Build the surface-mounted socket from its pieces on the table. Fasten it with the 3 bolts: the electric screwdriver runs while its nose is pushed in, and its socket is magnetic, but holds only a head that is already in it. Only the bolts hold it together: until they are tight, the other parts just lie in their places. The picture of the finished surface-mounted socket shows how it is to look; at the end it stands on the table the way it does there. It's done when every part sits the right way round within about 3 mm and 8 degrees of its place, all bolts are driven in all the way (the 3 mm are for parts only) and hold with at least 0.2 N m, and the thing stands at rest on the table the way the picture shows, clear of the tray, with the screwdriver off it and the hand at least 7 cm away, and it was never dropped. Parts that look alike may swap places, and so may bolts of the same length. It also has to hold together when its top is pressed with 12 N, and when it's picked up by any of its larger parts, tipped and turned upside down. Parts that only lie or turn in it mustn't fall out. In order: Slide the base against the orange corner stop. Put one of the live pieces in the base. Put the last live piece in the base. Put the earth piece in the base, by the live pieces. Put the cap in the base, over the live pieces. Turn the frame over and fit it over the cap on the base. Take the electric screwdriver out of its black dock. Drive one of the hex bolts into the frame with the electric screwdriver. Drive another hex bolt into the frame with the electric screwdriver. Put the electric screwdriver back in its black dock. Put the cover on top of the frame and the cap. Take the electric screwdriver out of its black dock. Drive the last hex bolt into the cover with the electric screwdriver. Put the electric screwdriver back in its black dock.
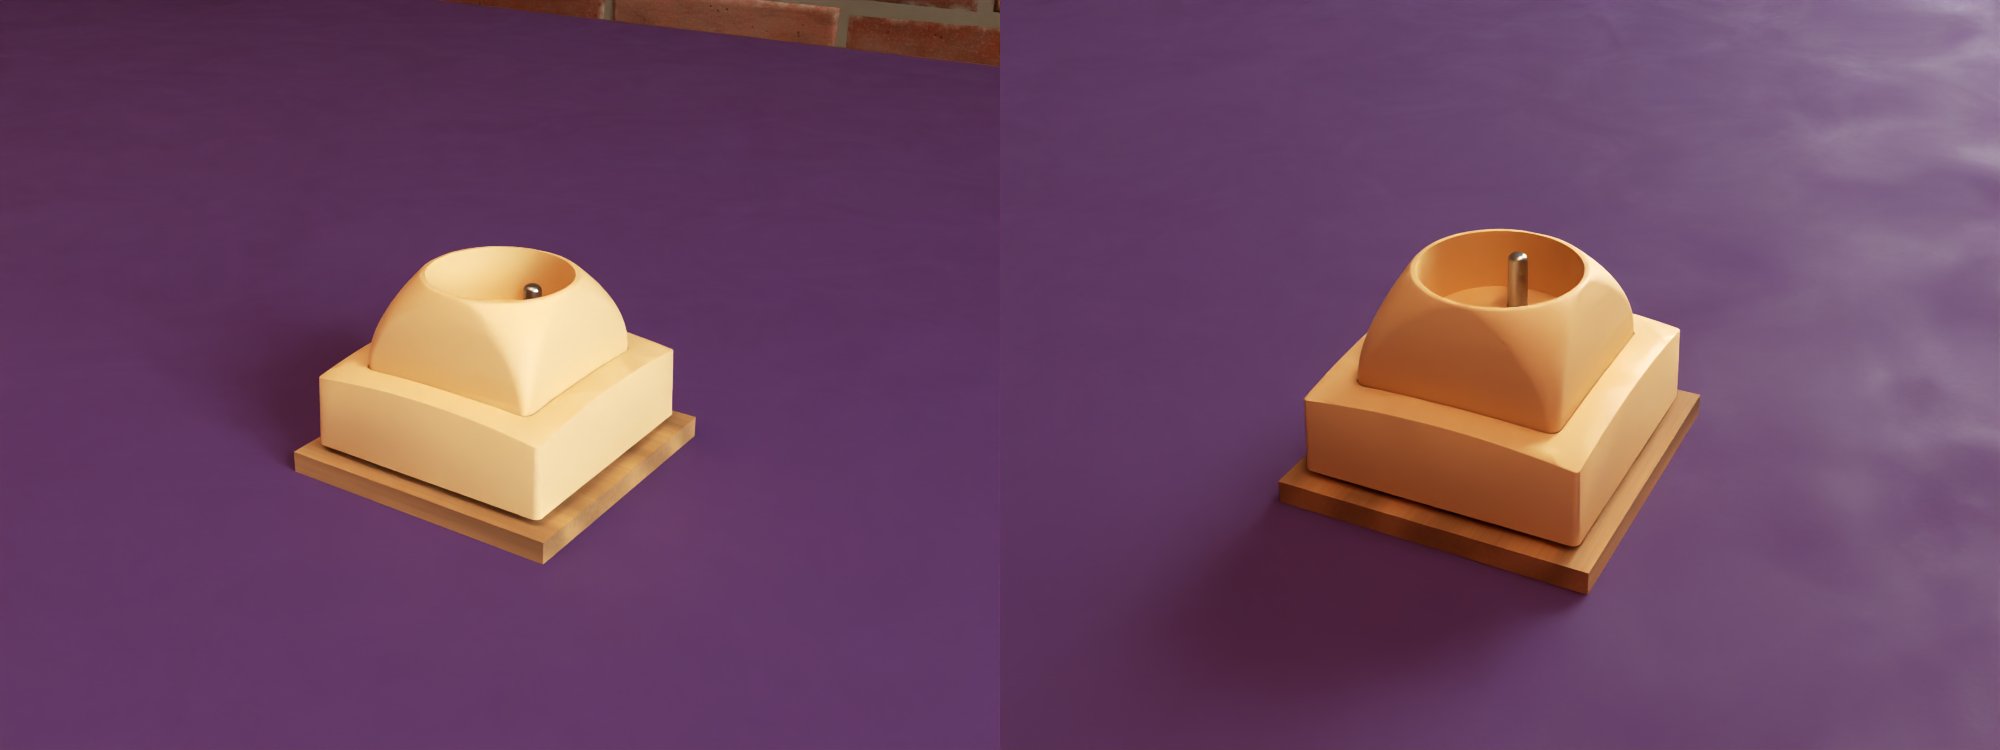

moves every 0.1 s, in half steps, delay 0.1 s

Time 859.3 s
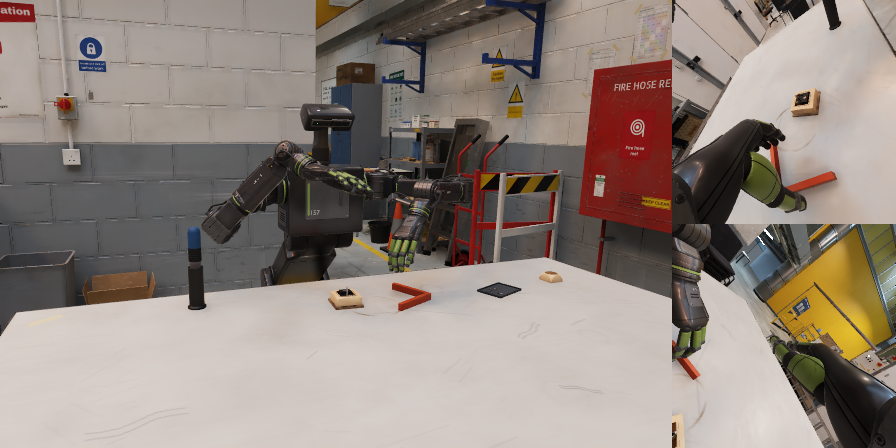C511 R504551559523585452582457462031t568588586i531628612m506640615r479632610l454611595e418570598 L552594590501600500554500584085t515503625i521403625m504403625r488402622l472403606e608552674

R510500543474496522500 L573488537500466500500e527488562
R510500545474496522500 L573488537500466500500
R510502543472496523500 L576488538502464499500
R510498543472496521500 L578484537500464500500
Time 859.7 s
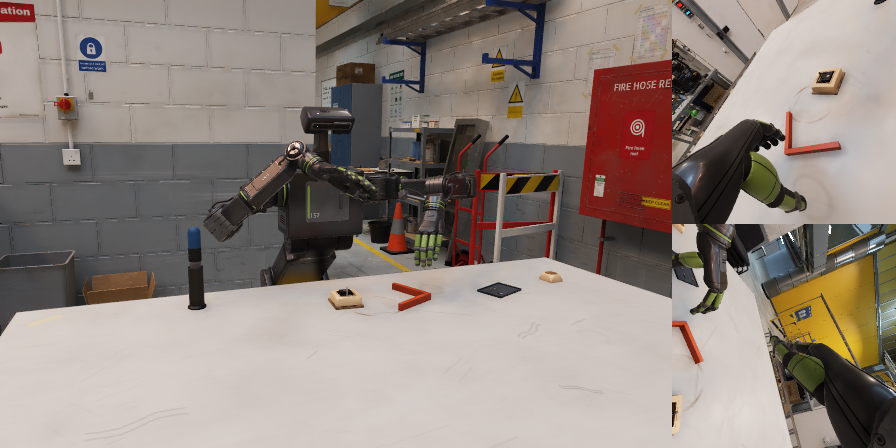C511 R506551568511576436590465473031t568588587i531628612m506640615r479632610l454611595e420568597 L568592598500600500530500596085t515503625i521403625m504403625r488402622l472403606e614550688

R510504543472496521500 L575488536500464500500
R510504543472496521500 L570488534500466500500
R509502541472496521500 L566488533502468499500e509494546
R509510541474496522500 L558488530502472499500
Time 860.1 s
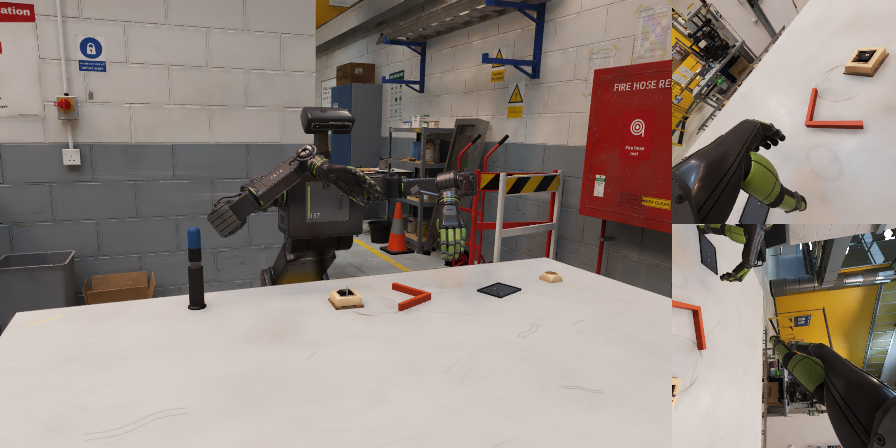C511 R508551576502562421595475482031t568588587i531628612m506640615r479632610l454611595e424565596 L584590606500600500503500600085t515503625i521403625m504403625r488402622l472403606e617550700

R510524543474496522500 L540490521499480498500
R510546543473496521500 L522494513499488498500
R508566540475496520500 L508496505
R505582537475498520500
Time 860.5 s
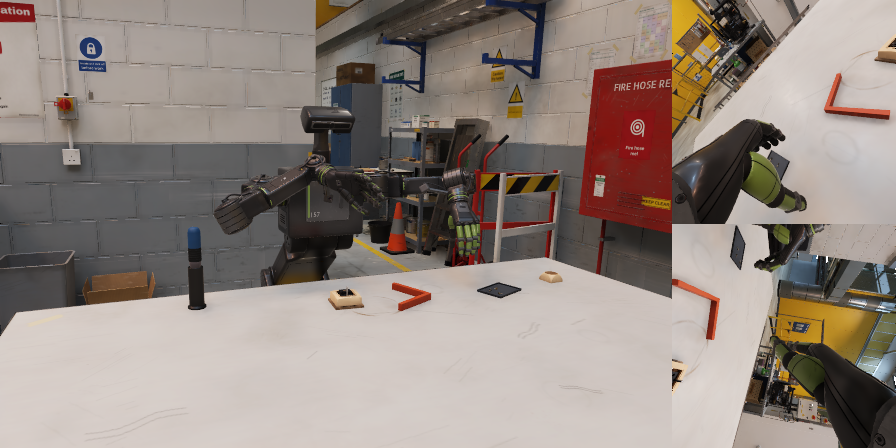C511 R510558585496544410599487489031t568588587i531628612m506640615r479632610l454611595e428566595 L593588610500600500490500599085t515503625i521403625m504403625r488402622l472403606e617550705

R502586535477498517500 L498498501
R501576532480496516500e510532505
R500554523487498511500
R499532515492498507500
